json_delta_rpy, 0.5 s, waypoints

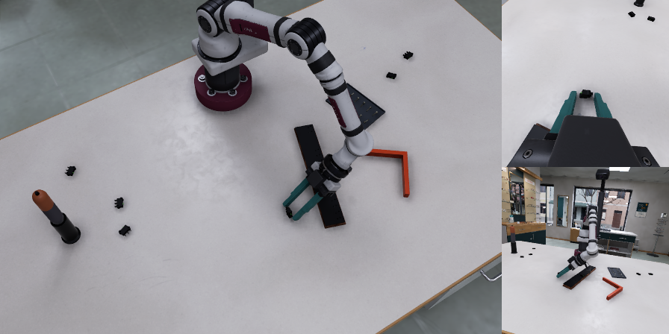R 451 -45 20, 0 -71 -70, -100 -1 0, 34. Camera 888 -409 1184, -44 25 -86, 50 86 -1

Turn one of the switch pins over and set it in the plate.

{"arm": {"position": {"x": 0.0, "y": -0.1, "z": 0.0}, "rotation": {"roll": 0.1, "pitch": 0.0, "yaw": 0.0}, "grip": 0.37}}
